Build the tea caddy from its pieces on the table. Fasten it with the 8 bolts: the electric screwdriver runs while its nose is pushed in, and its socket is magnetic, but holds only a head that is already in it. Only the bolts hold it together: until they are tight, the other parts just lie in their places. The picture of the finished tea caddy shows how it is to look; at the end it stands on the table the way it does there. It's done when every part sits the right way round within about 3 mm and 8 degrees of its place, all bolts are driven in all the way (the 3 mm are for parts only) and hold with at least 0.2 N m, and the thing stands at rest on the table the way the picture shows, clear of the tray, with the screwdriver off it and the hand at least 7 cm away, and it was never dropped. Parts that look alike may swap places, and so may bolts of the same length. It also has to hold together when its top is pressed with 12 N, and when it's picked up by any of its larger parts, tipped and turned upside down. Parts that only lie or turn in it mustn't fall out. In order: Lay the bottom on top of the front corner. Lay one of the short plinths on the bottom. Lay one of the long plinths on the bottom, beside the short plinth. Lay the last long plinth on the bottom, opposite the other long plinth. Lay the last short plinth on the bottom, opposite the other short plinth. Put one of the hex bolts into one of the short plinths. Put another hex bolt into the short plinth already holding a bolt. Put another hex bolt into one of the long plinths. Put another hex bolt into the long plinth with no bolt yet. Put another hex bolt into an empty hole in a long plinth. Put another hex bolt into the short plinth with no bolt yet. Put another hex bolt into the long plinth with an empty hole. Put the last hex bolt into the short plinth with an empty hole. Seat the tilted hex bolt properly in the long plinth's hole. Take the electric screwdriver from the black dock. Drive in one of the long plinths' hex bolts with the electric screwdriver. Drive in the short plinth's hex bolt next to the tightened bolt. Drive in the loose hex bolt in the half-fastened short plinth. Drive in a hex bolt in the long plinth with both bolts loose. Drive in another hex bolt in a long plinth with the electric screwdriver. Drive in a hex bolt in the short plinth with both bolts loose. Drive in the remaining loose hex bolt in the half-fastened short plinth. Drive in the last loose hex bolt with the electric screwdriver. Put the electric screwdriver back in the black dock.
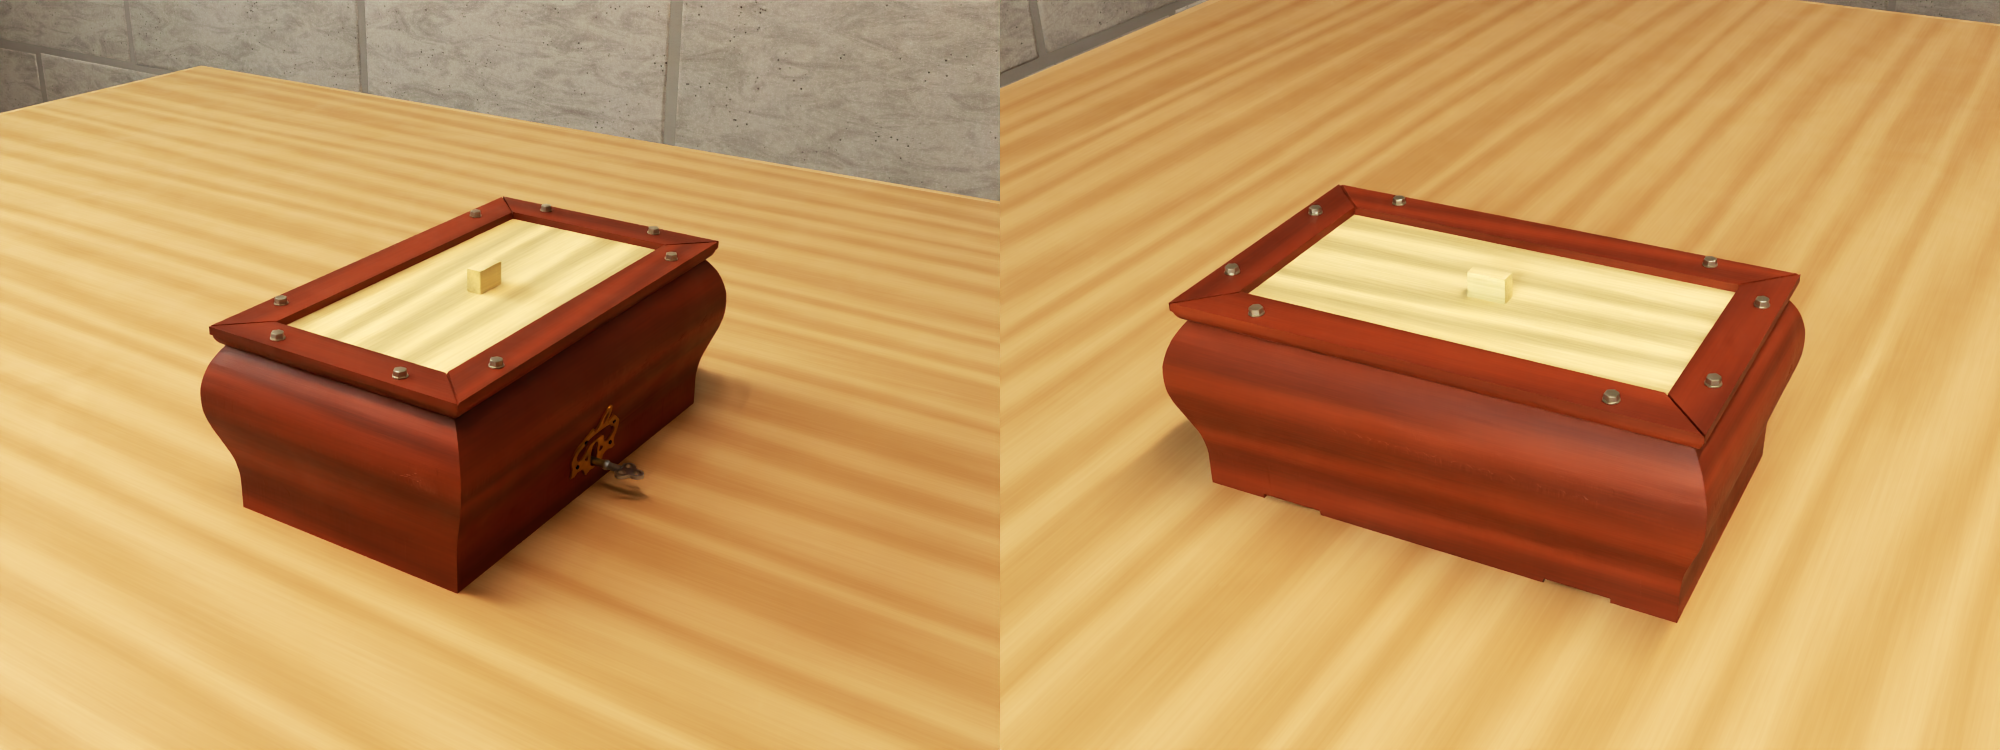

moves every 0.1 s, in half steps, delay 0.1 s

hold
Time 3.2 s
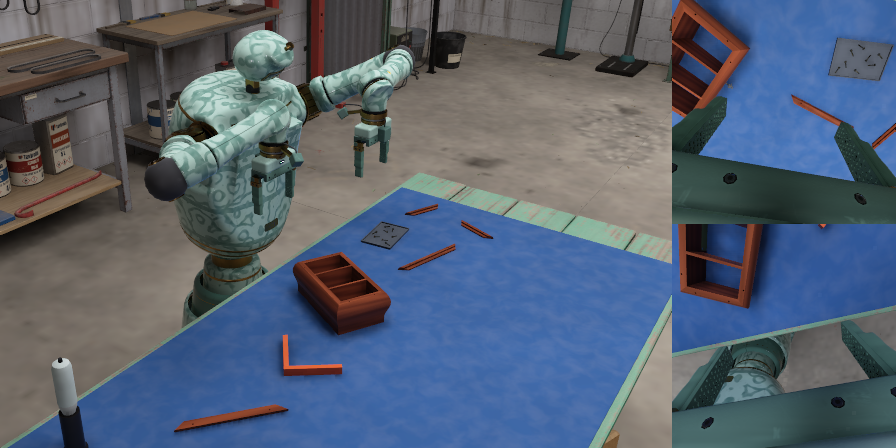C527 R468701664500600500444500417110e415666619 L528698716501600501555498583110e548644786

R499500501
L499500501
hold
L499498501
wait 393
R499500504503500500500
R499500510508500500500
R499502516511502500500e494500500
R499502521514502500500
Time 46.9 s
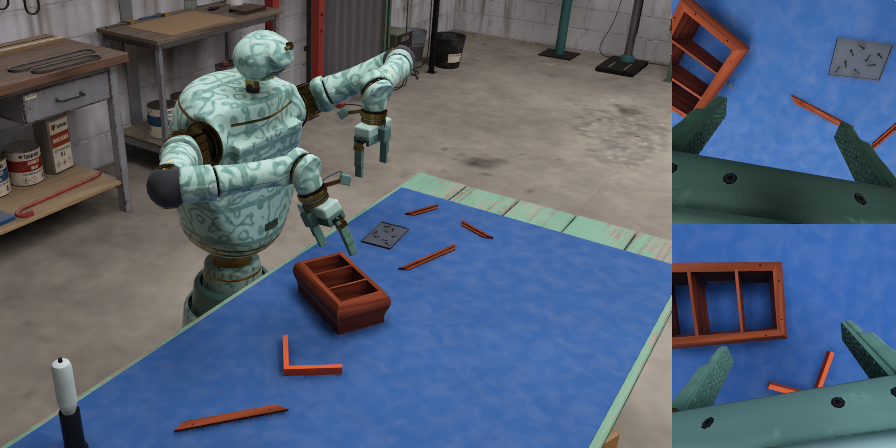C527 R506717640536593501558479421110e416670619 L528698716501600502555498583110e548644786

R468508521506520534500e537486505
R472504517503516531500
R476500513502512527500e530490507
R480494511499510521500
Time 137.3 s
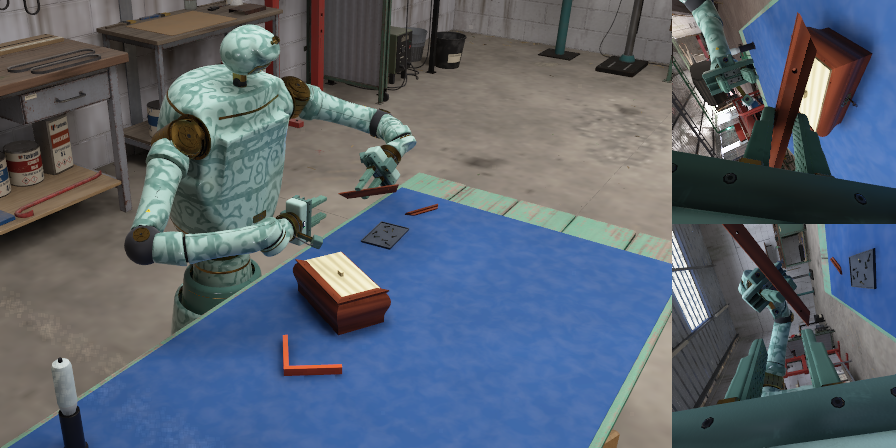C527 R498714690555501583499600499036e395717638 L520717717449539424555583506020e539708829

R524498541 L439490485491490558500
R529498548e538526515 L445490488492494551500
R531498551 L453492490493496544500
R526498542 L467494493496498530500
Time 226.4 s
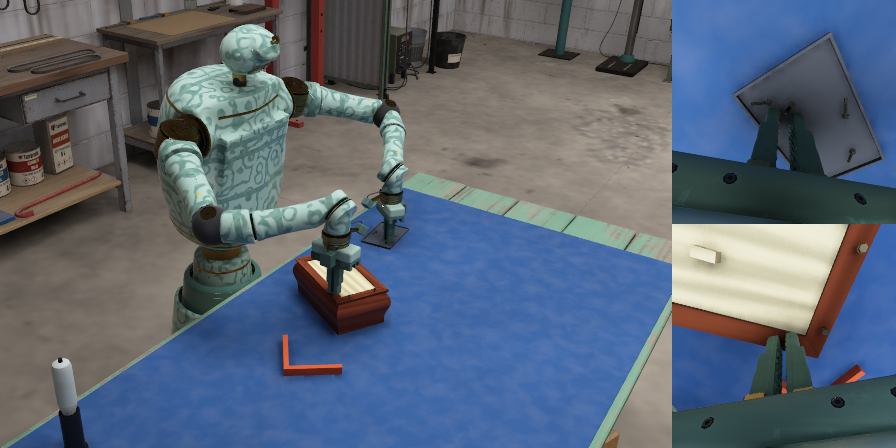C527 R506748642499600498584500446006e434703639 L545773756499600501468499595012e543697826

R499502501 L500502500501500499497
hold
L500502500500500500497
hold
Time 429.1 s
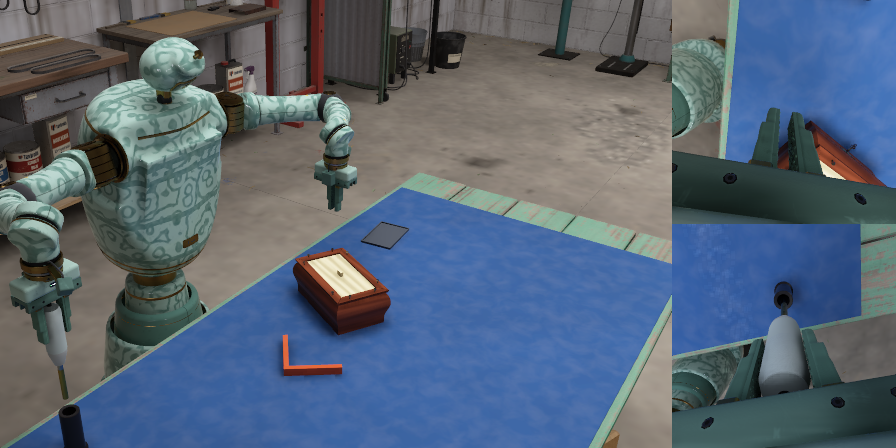C527 R380705531500600501444501417037e344670592 L505733726501600500584499445010e498683798

hold
hold
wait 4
B500501500
B502507500
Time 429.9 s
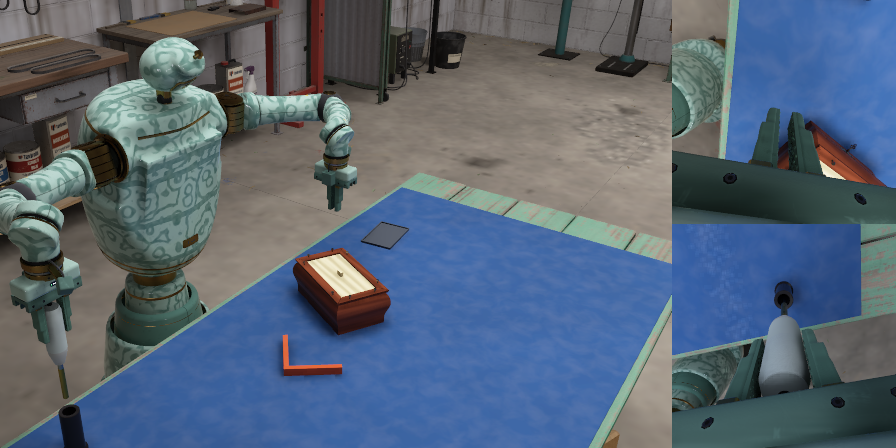C527 R380705532500600501444501417037e344670592 L505733726501600500584499445010e498683798

B505519500
B508531500
B510541499
B512551499
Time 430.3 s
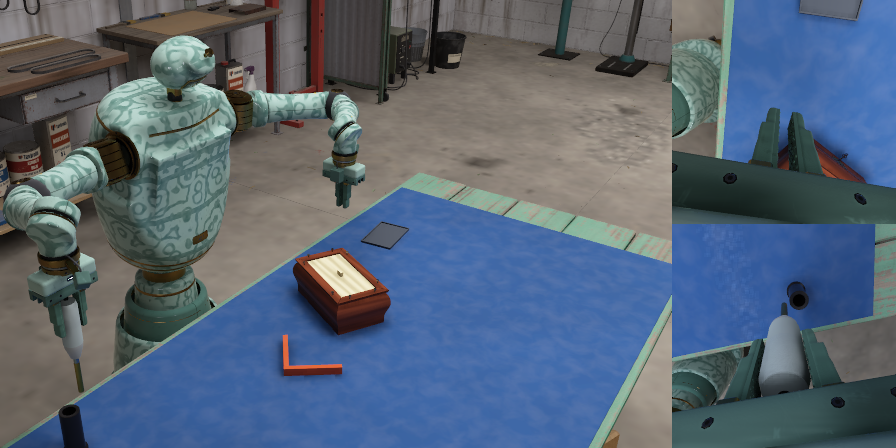C527 R387705538500600501444501417037e350670597 L512733733501600500584499445010e504683803

B514557499
B515560500
B515561500
B515559499
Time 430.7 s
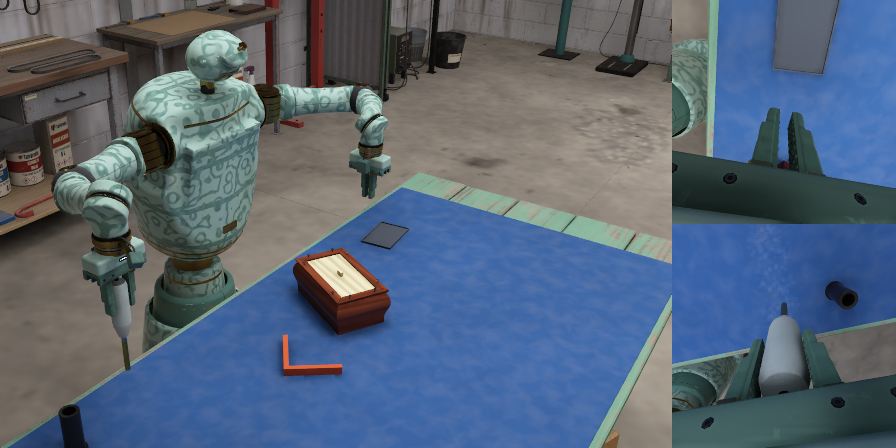C527 R406705556500600501444501417037e368670614 L531733751501600500584499445010e522683820

B514554499
B511545500
B508535500
B506524499
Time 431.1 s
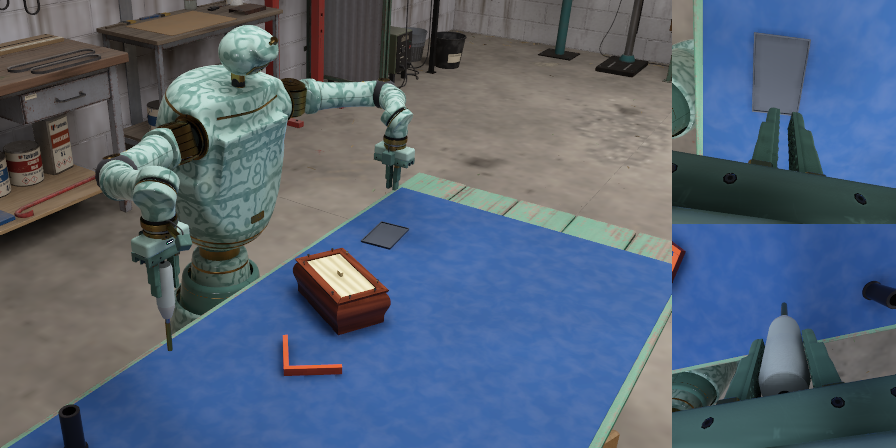C527 R423705572500600501444500417037e385670630 L548733766500600500583500445010e540683836

B503512500
hold
hold
hold
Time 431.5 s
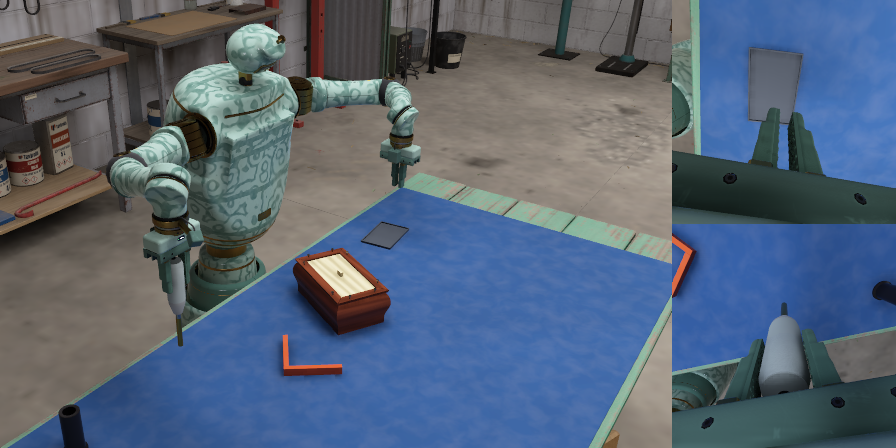C527 R426705574500600501444501417037e390670635 L551733769501600500583500445010e545683841

hold
hold
hold
hold
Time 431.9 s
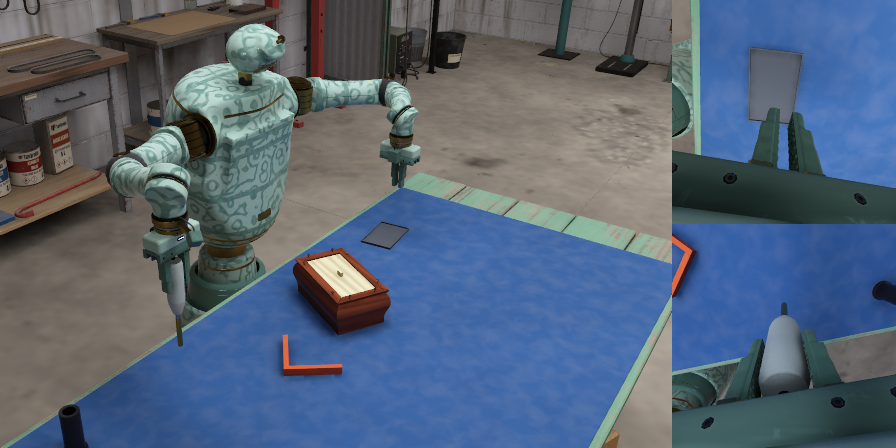C527 R426705574500600501444501417037e390670635 L551733769501600500583499445010e545683841

hold
hold
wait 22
L499500501500500500489
R504496507 L499500496499504501500
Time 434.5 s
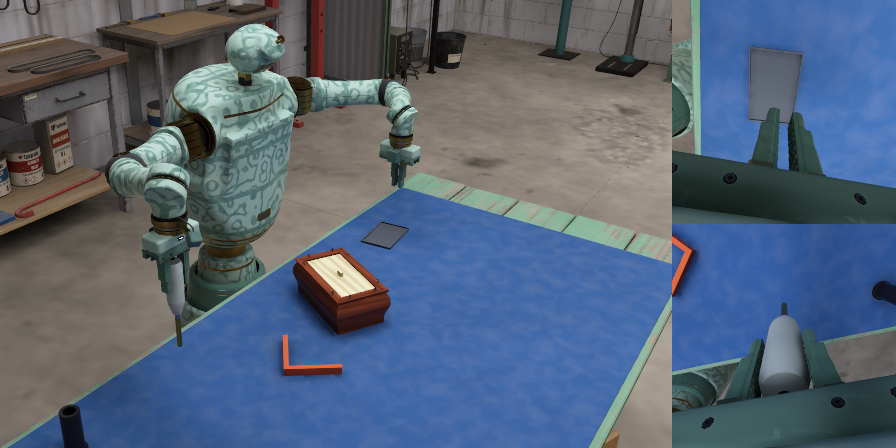C527 R425705574500600501444501417037e390670635 L551733769501600500583499445008e545683840

R511494514 L497498486494508503500
R526492528 L493498468489516506500
R540494542 L487498451485528510500
R553494555 L484498431476536513500
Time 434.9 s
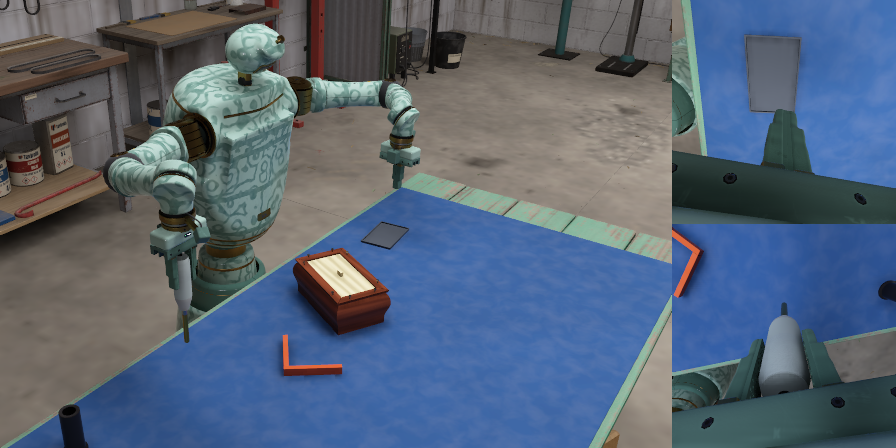C527 R430704579500600500444500417037e389670635 L550733763497600494578499437000e546684839

R564494563 L482498415470542513500
R568494567 L481496411468544510500
R570496569 L482494410465544510500
R570500569 L481494408462544507500
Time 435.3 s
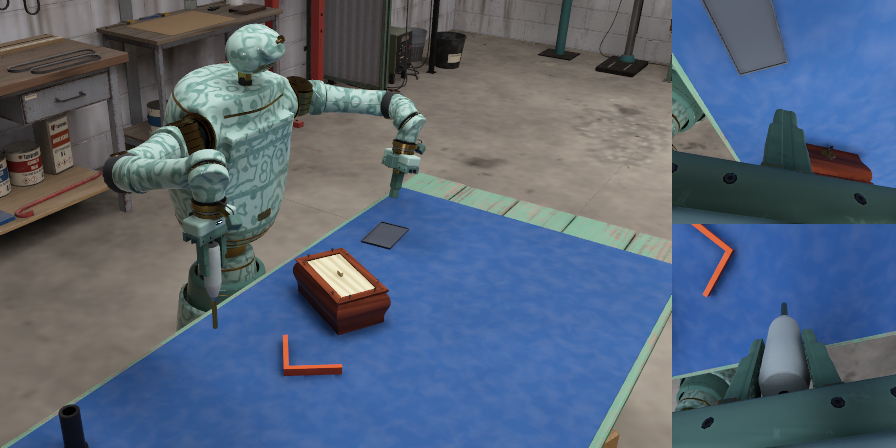C527 R444704592500600500444500417037e388670635 L546733745483596477554490417000e548690830

R568502567 L481496411462544505500
R570500566 L481496411460542503500
R570498566 L478496411458540500500
R571496567 L480494412456538499500
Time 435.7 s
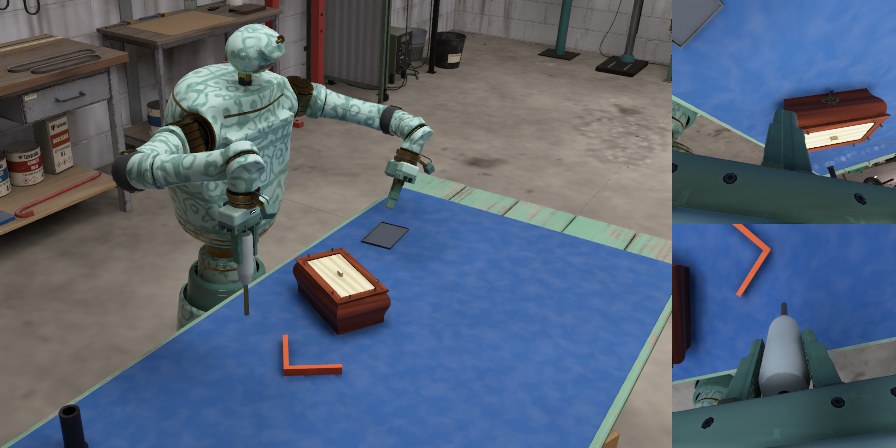C527 R459705606500600500444500417037e394668634 L542732725468585459526467409000e548700818

R573496569 L482492412455536497500
R573496569 L482492412453534496500
R568496567 L481492414450532493500
R566494567 L481492414450528490500
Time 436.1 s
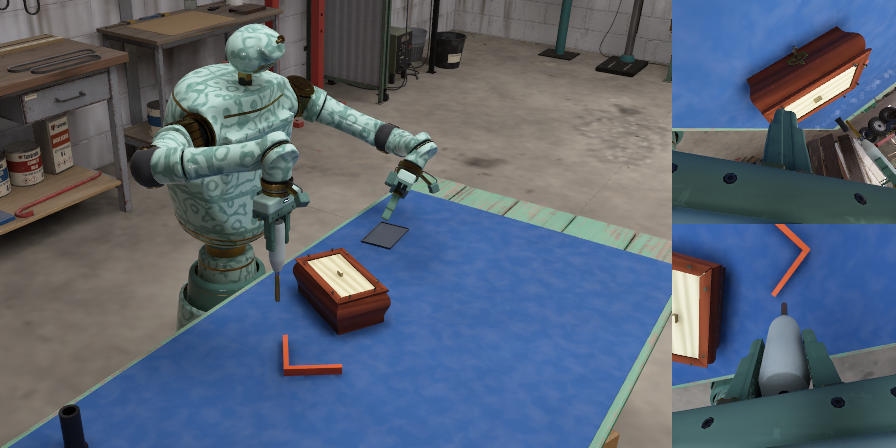C527 R475705621500600501444500417037e404665634 L538731706455569444501438422000e544710805

R566492570 L482494415449526489500
R567492572 L478502411452524489500
R566494570500498500500 L471512407455520489500
R561494575501494499500 L461522406463514492500
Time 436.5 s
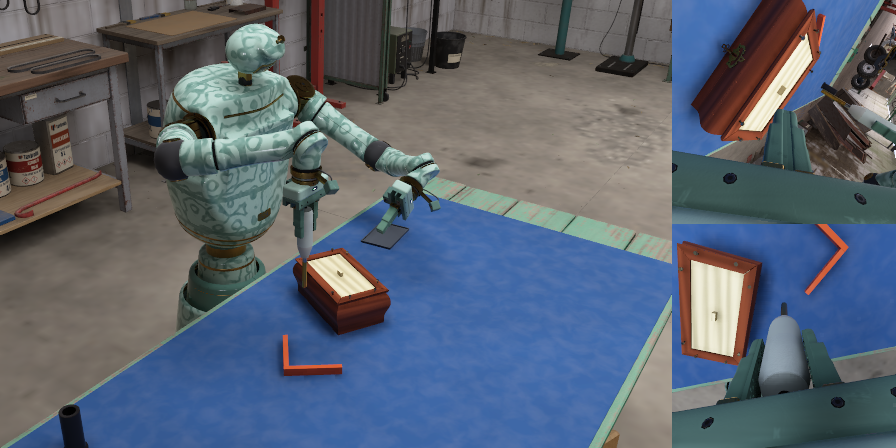C527 R490704636500600501444500417037e417662636 L534731686446550432483415451000e537719790

R554496579501490499500 L456532411473510493500
R549496585499486499500 L451536418483504494500
R542498589499482499500 L450538428493500496500
R536496594500476500500 L456538442
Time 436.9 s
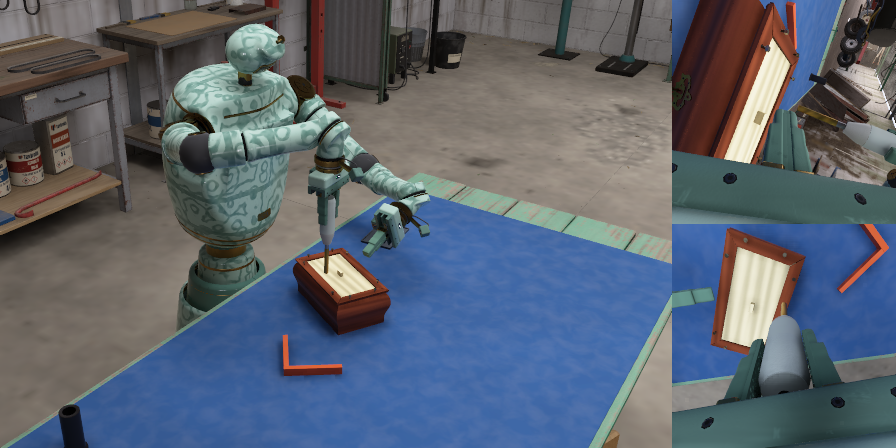C527 R502704653500600500451500413037e430659639 L524738667443540428477408468000e526723774

R530496595501476499500 L466538458
R529496596501476499500 L480532475
R529496593499474499500 L490524490
R529500587499476499500 L497512500
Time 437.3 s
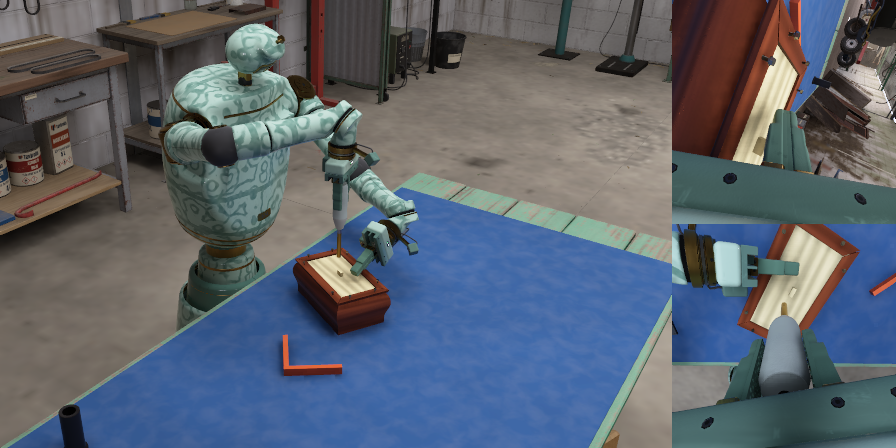C527 R509704674500600500468500405037e441657645 L517745659443540428476408468000e519722765

R526506579500480500500 L500504503
R519512561500484500500 L500500500
R513518541501488499500
R506516523
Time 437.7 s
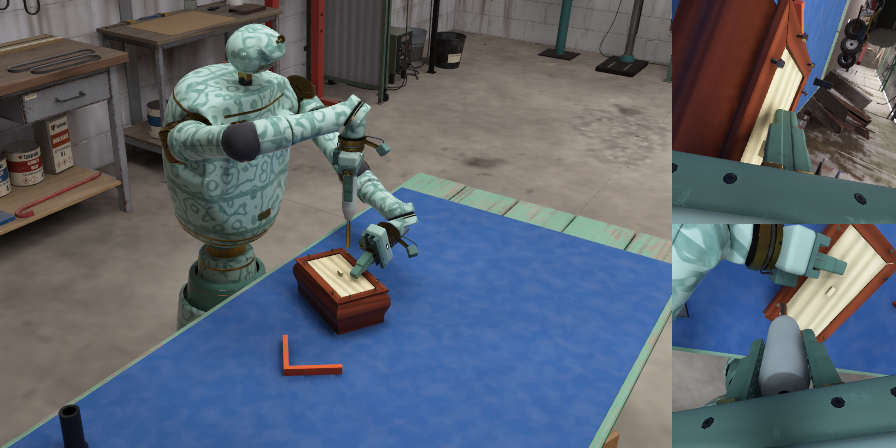C527 R514707689500600500482500402037e452656652 L518747659443540428476408468000e518723764

R501510507500498500500
R499504501
hold
hold
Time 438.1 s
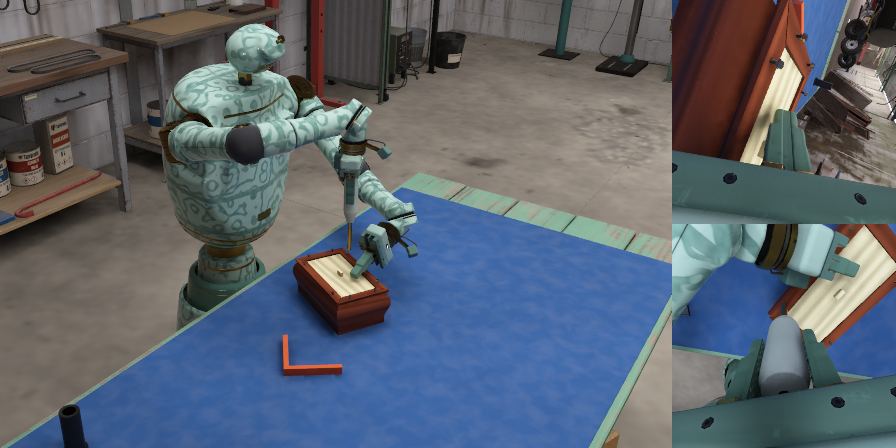C527 R515710691500600500484500401037e454658653 L517747659443540428476408468000e518722764

hold
hold
R500496500
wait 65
R496498501 L499500501
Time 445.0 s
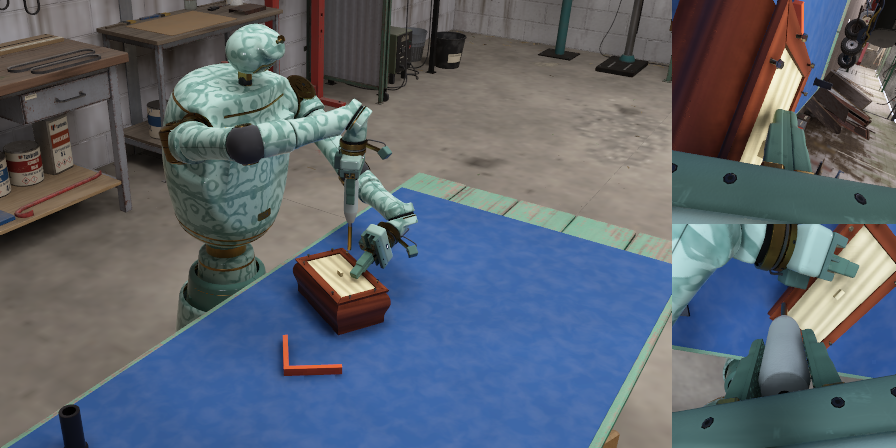C527 R515710691500600500484500401037e454658653 L517747659443540428476408468000e518722764

R494500503 L499504501
R494500503 L499506501
R493500501 L499506501
R493500501 L499506501
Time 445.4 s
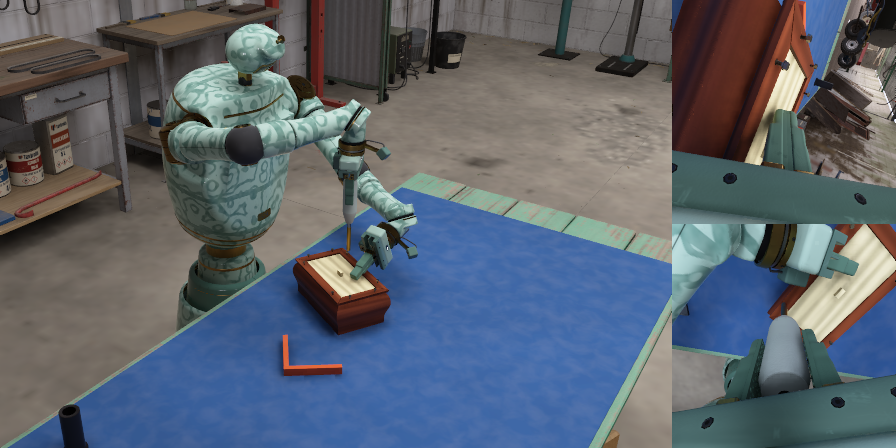C527 R514710691500600500484500401037e454659653 L518748659443540428476408468000e518723764

R496502501 L499506501
R499502501 L499506501
R500502503
R500502500
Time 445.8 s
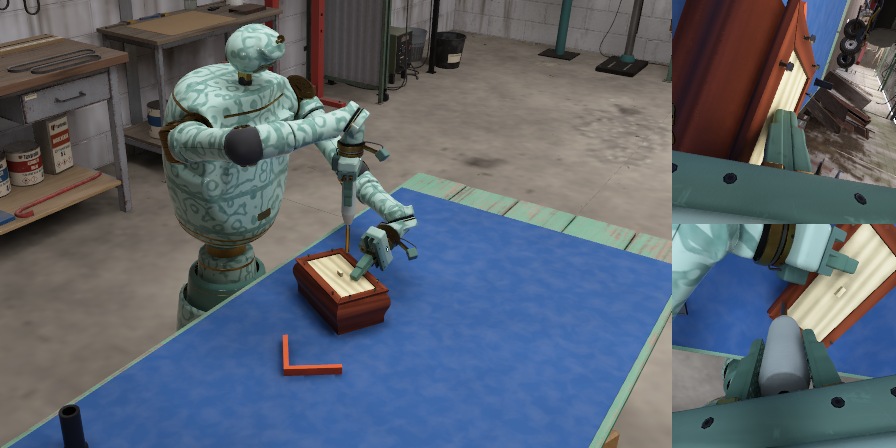C527 R514711691500600500484500401037e453659652 L517749659443540428476408468000e518723764

R499500499
R497502497
hold
hold
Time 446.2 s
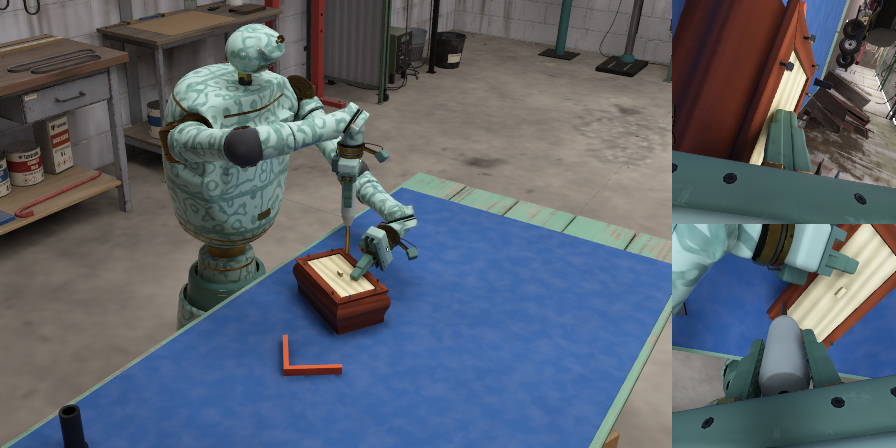C527 R514712691500600500484500401037e453660652 L517749659443539428476408469000e518723764

R499500499
hold
R499502499
R500506500
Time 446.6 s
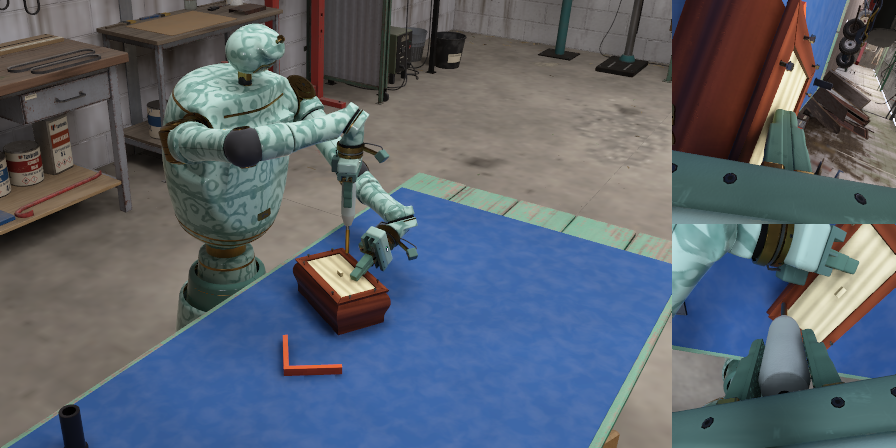C527 R514712691501600500484500401037e453660652 L517749659443539428476408469000e518723764

R499508499
R499508499
R499508499
hold
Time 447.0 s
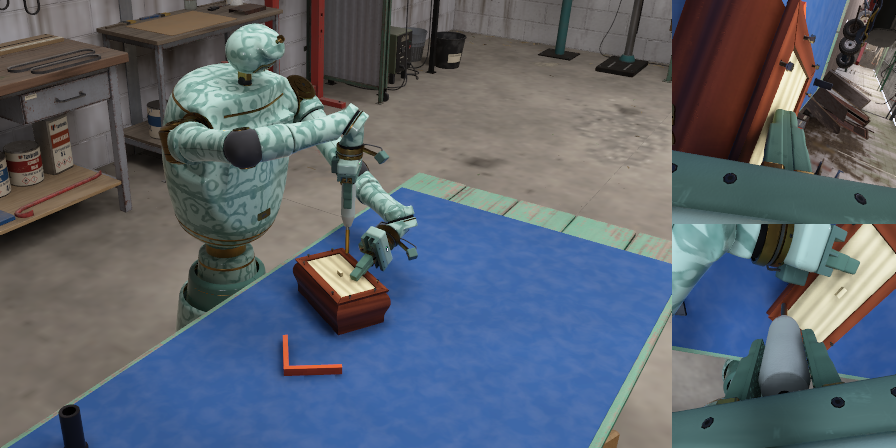C527 R514713691501600500484501401037e453660652 L517749659443539428476408469000e518723764

hold
R499506499
hold
hold
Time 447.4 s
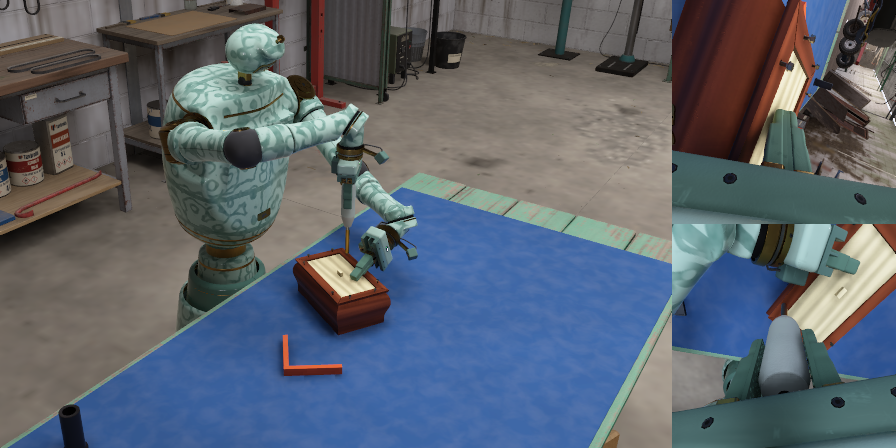C527 R514713691501600500484501401037e453660651 L517749659443539428476408469000e518723764

hold
hold
hold
hold
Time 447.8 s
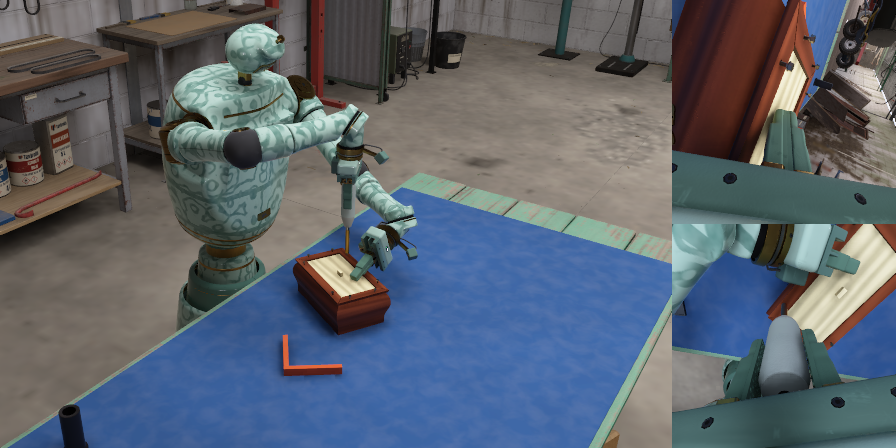C527 R514713691501600500484501401037e453660651 L517749659443539428476408469000e518723764

hold
hold
hold
hold
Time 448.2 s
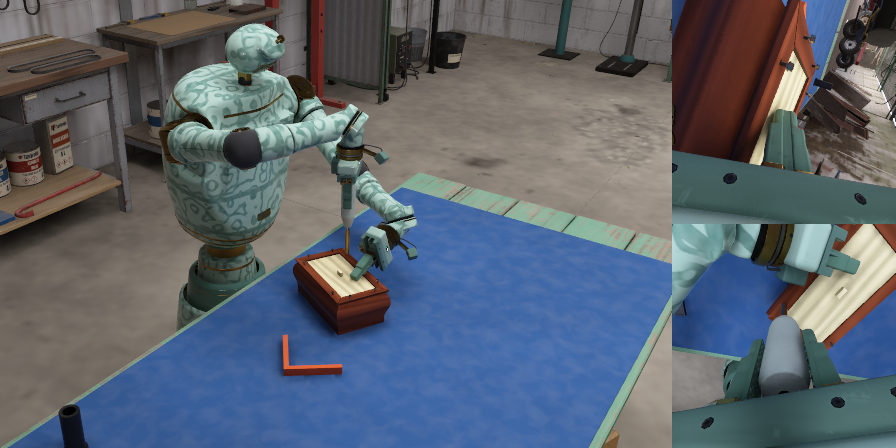C527 R514713691501600500484501401037e453660651 L517749659443539428476408469000e518723764

hold
hold
hold
hold
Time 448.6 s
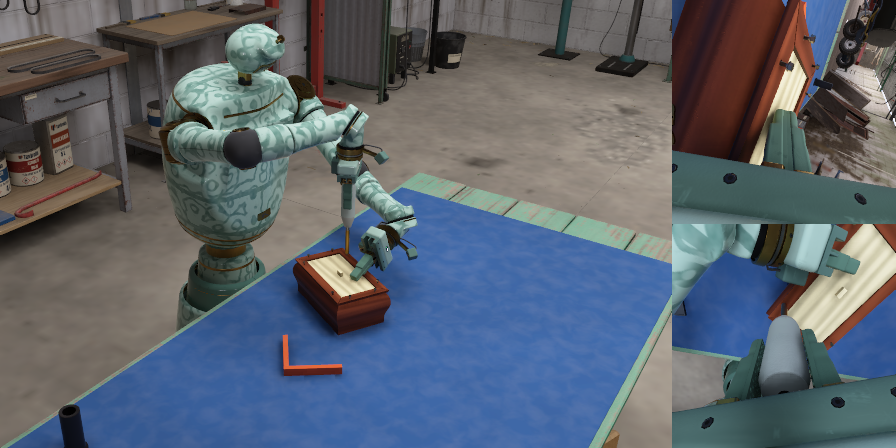C527 R514713691501600500484501401037e453660651 L517749659443539428476408469000e518723764

hold
R499506499
hold
hold
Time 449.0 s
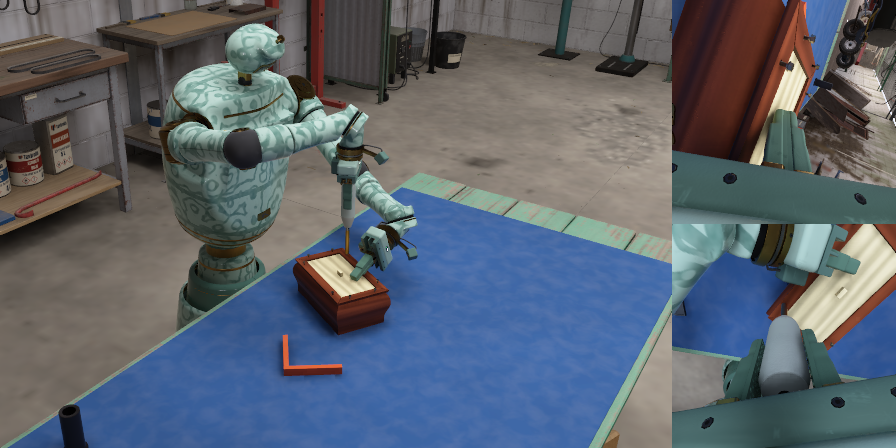C527 R514713691501600501484501401037e453661651 L517749659443539428476408469000e518723764

R499506499
hold
hold
R500506500
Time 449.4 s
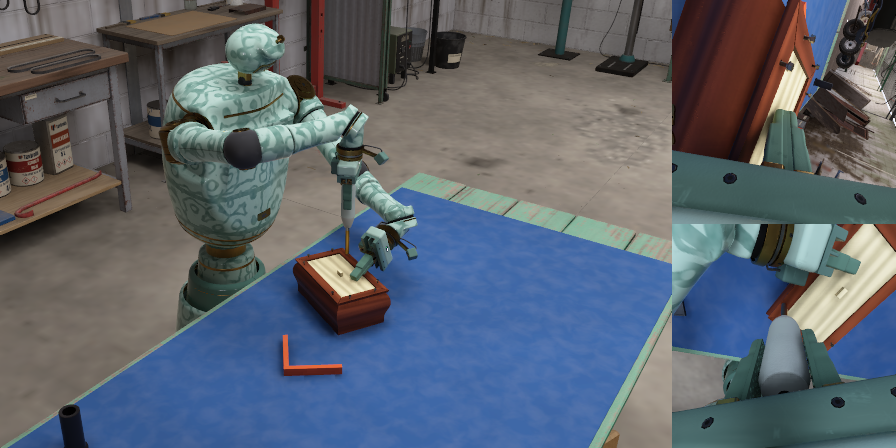C527 R514713691501600501484501401037e453661651 L517749659443539428476408469000e518723764

hold
R499506499
hold
R499506499
